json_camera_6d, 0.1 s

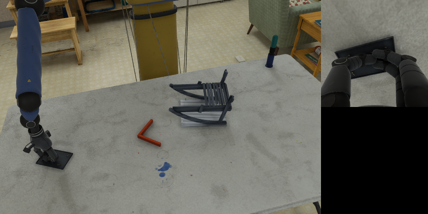R -530 249 1335, 6 75 66, -82 -34 46, 0, tips 0 -6 157, 15 4 158, -15 5 158. Base. Camera 1038, -7 -75 -66
{"arm": {"position": [-0.530, 0.249, 1.335], "rotation": [-0.567, 0.569, -0.596, -0.822, -0.336, 0.461], "gripper": 0.000, "thumb": [0.000, -0.006, 0.157], "index": [0.015, 0.004, 0.158], "middle": [-0.015, 0.005, 0.158]}, "base": [0.000, 0.000, 0.000]}

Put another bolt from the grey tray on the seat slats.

{"arm": {"position": [-0.530, 0.247, 1.334], "rotation": [-0.567, 0.568, -0.597, -0.822, -0.336, 0.461], "gripper": 0.000, "thumb": [0.000, -0.004, 0.155], "index": [0.015, 0.003, 0.158], "middle": [-0.015, 0.003, 0.158]}, "base": [0.000, 0.000, 0.000]}
